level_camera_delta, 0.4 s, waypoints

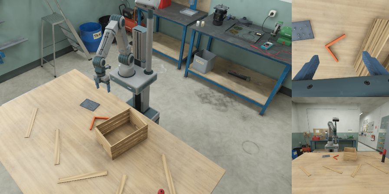R -297 1062 1221, 3 99 -10, 87 -8 -49, 92. Base. Camera 1351, 1 68 73, 100 -2 0

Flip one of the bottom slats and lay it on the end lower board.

R398565452479474499491 B500500500
